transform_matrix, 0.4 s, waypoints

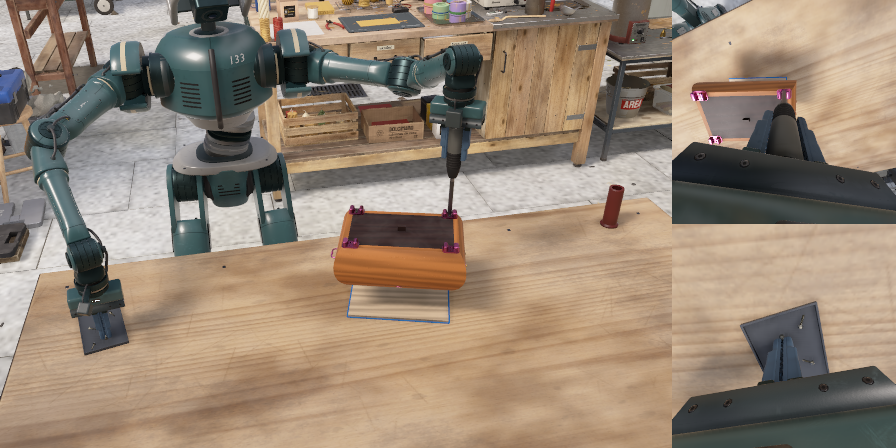R 559 -308 15, 0 0 -100, 16 -99 0, 2. L 523 499 348, 1 -1 -100, 54 84 0, 32. Base. Camera 1783 12 994, -84 15 -53, 19 98 -3
right matrix: 0.987 0.159 0.000 0.559 0.159 -0.987 -0.004 -0.308 0.000 0.004 -1.000 0.015; gripper: 0.002
left matrix: -0.844 0.536 0.005 0.523 0.536 0.844 -0.008 0.499 -0.009 -0.004 -1.000 0.348; gripper: 0.032
base: 0.000 0.000 0.000

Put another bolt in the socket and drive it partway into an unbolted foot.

right matrix: 0.966 0.258 -0.005 0.555 0.257 -0.961 0.100 -0.280 0.021 -0.098 -0.995 0.044; gripper: 0.000
left matrix: -0.845 0.535 0.000 0.523 0.535 0.845 -0.001 0.500 0.000 -0.001 -1.000 0.341; gripper: 0.000
